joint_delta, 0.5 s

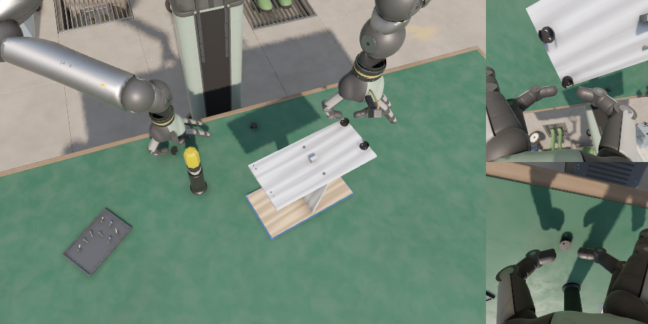R joints 34 54 -76 115 -68 -39 34, 309 -235 785, -1 3 -100, -24 97 3, 30, tips 0 -25 129, 23 102 129, 0 23 130, -23 103 129. L joints 101 35 -117 111 -67 0 -122, 484 175 980, 3 0 -100, -27 -96 -1, 27, tips 0 23 129, 23 -102 129, 0 -22 131, -23 -103 129. Torso joints 841. Base. Camera 863 -233 1634, -46 18 -87, 33 94 2

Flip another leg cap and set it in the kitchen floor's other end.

R499502497499509499465499t500499500i500500500m500500500r500500500 L500500500500500500500501t500500500i500500500m500500500r500501500 B500500500
